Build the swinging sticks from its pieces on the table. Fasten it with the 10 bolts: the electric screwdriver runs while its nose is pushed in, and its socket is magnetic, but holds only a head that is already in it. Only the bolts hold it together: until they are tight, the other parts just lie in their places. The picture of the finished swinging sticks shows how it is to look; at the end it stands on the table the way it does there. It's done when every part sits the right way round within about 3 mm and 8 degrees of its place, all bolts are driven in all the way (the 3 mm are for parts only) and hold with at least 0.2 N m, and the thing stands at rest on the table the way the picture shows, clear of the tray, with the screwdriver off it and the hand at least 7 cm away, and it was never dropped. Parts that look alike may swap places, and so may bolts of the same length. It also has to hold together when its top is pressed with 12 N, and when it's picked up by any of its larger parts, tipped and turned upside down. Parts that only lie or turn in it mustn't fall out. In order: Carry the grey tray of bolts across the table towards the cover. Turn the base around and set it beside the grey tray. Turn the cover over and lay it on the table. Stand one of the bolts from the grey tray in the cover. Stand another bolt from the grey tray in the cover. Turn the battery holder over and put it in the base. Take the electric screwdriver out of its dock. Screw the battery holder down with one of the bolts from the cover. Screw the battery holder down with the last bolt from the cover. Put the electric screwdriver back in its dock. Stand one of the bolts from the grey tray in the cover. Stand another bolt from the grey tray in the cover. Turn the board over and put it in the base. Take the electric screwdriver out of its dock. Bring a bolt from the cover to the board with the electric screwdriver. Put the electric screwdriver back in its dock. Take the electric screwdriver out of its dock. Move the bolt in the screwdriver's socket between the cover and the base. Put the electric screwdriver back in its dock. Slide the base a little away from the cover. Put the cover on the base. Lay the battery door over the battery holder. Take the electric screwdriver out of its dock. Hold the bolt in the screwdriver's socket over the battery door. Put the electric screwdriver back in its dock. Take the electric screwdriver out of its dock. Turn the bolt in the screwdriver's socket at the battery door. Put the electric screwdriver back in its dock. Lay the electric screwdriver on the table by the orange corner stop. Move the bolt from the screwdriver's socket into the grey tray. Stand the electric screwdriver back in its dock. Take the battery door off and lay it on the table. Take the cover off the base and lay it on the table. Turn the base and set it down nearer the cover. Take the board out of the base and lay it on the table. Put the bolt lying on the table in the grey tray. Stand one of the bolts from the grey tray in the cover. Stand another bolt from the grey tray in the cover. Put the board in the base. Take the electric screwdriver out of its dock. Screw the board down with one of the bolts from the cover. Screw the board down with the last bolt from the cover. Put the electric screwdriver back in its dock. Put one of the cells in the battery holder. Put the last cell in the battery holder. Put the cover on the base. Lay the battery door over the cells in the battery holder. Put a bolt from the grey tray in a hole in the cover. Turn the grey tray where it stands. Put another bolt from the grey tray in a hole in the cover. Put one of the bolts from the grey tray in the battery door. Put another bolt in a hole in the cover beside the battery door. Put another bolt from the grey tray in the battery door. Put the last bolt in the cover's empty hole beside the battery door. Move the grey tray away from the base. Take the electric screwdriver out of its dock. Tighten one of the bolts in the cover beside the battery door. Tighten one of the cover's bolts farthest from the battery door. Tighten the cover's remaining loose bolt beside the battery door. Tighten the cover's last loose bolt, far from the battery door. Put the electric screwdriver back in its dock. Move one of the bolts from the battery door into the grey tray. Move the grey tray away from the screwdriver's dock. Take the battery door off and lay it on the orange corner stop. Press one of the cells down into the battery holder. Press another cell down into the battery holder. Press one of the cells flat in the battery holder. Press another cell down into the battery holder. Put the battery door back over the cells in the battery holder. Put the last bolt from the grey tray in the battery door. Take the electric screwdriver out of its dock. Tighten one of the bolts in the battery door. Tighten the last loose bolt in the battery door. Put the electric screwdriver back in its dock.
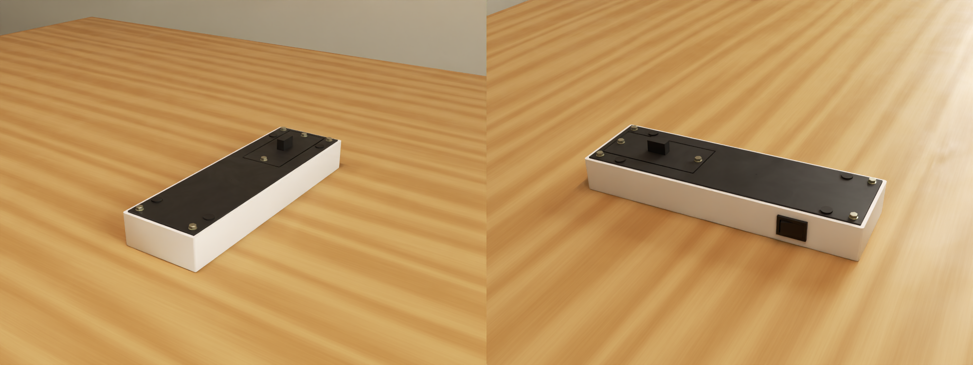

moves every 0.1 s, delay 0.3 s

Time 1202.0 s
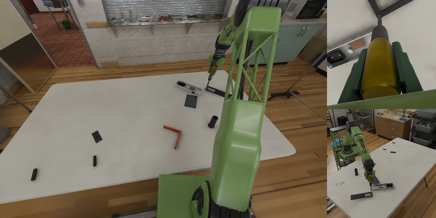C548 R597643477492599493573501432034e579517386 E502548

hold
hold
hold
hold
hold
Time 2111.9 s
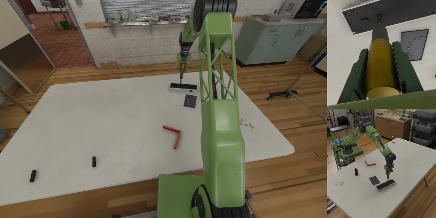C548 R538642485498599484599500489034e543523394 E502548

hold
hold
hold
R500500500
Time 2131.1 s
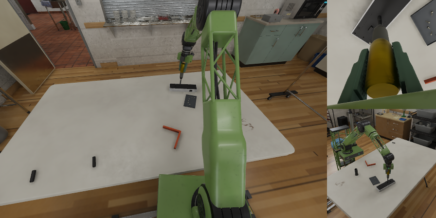C548 R537642486489599487578500438034e546521392 E502548

hold
hold
hold
hold
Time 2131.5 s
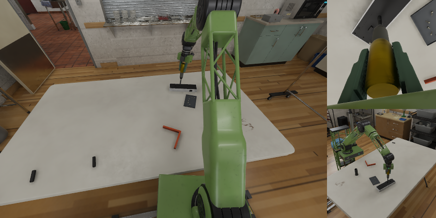C548 R537642486489599487578500438034e546521392 E502548

hold
hold
hold
hold
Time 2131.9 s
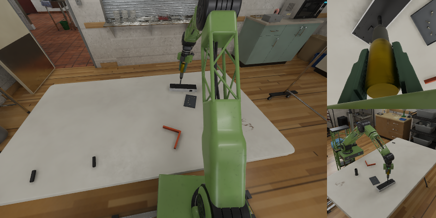C548 R537642486489599487578500438034e546521392 E502548

hold
hold
hold
hold
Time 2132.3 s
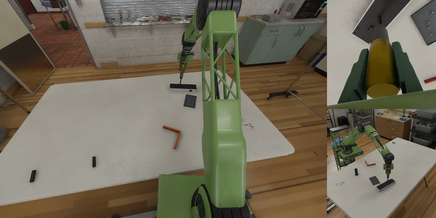C548 R537642486489599487578500438034e546521392 E502548

hold
hold
hold
hold
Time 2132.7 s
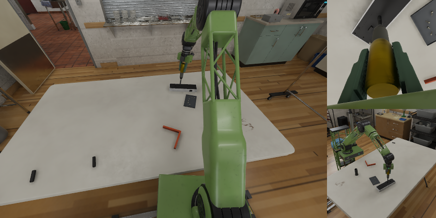C548 R537642486489599487578500438034e546521392 E502548

hold
hold
hold
hold
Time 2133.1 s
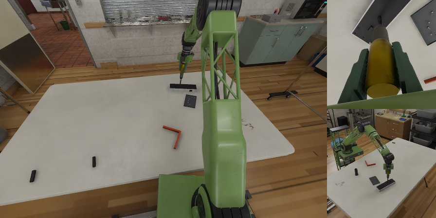C548 R537642486489599487578500438034e546521392 E502548

hold
hold
hold
hold
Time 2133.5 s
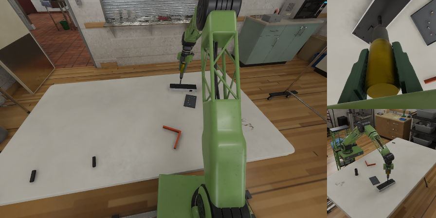C548 R537642486489599487578500438034e546521392 E502548

hold
hold
hold
hold
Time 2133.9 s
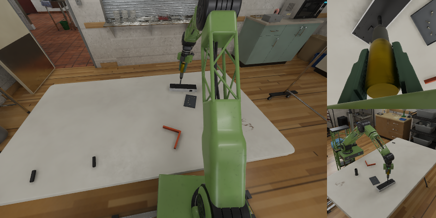C548 R537642486489599487578500438034e546521392 E502548

hold
hold
hold
hold
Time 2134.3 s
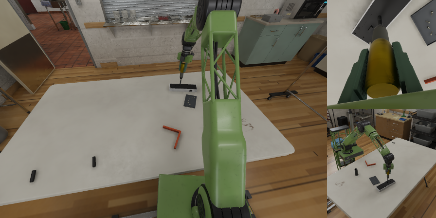C548 R537642486489599487578500438034e546521392 E502548

hold
hold
hold
hold
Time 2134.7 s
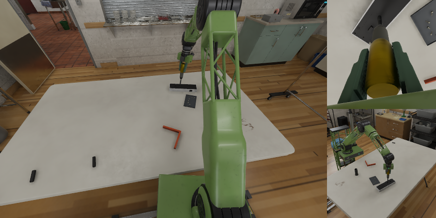C548 R537642486489599487578500438034e546521392 E502548

hold
hold
hold
hold
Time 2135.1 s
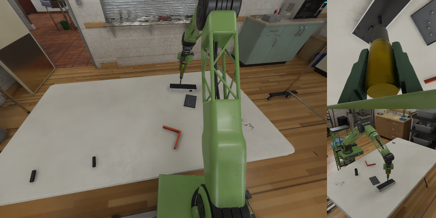C548 R537642486489599487578500438034e546521392 E502548

hold
hold
hold
hold
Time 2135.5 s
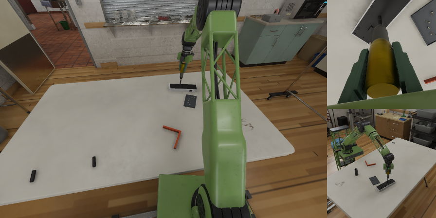C548 R537642486489599487578500438034e546521392 E502548

hold
hold
hold
hold
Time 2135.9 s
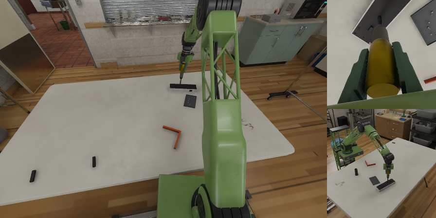C548 R537642486489599487578500438034e546521392 E502548

hold
hold
hold
hold
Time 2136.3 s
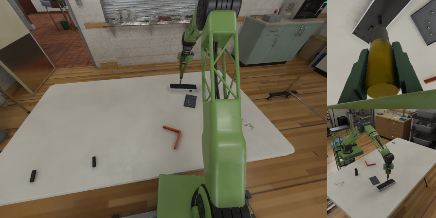C548 R537642486489599487578500438034e546521392 E502548

hold
hold
hold
hold
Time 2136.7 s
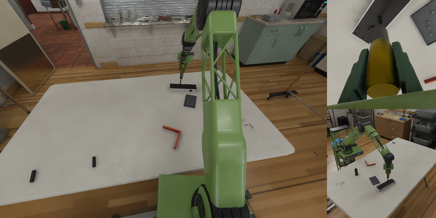C548 R537642486489599487578500438034e546521392 E502548

hold
hold
hold
hold
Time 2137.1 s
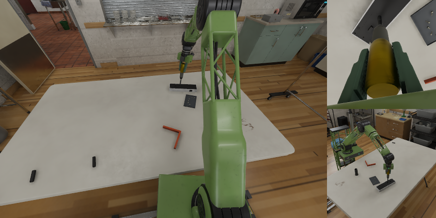C548 R537642486489599487578500438034e546521392 E502548

hold
hold
hold
hold
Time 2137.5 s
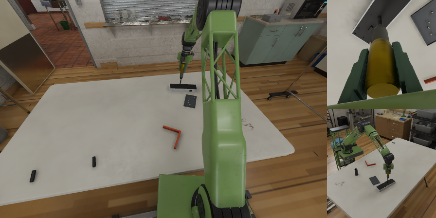C548 R537642486489599487578500438034e546521392 E502548

hold
hold
hold
hold
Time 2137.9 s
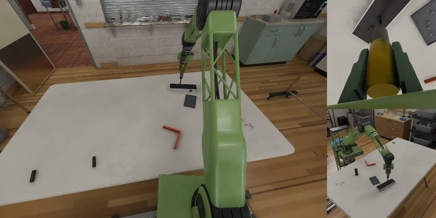C548 R537642486489599487578500438034e546521392 E502548

hold
hold
hold
hold
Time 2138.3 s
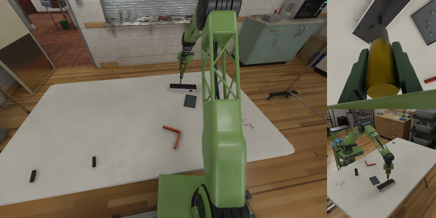C548 R537642486489599487578500438034e546521392 E502548

hold
hold
hold
hold
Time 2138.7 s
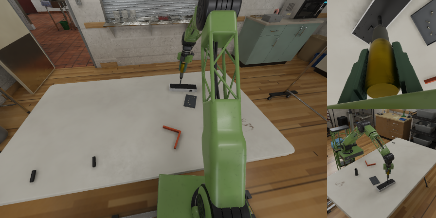C548 R537642486489599487578500438034e546521392 E502548

hold
hold
hold
hold
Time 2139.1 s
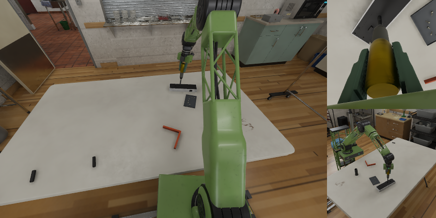C548 R537642486489599487578500438034e546521392 E502548

hold
hold
hold
hold
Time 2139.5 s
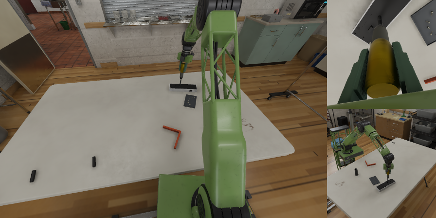C548 R537642486489599487578500438034e546521392 E502548

hold
hold
hold
hold
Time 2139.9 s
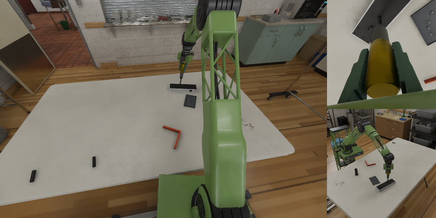C548 R537642486489599487578500438034e546521392 E502548

hold
hold
hold
hold
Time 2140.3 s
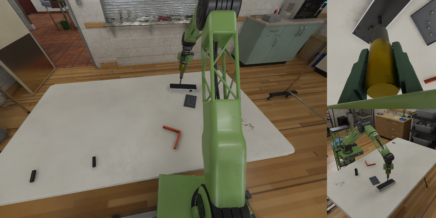C548 R537642486489599487578500438034e546521392 E502548

hold
hold
hold
hold
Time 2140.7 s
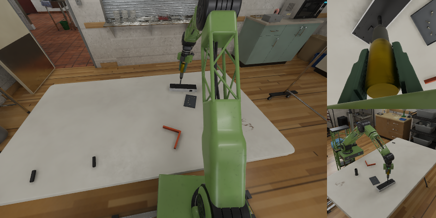C548 R537642486489599487578500438034e546521392 E502548

hold
hold
hold
hold
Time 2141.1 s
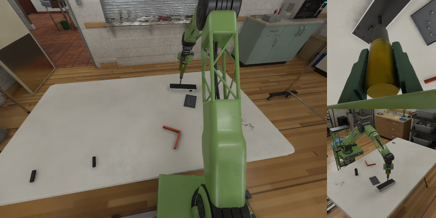C548 R537642486489599487578500438034e546521392 E502548

hold
hold
hold
hold
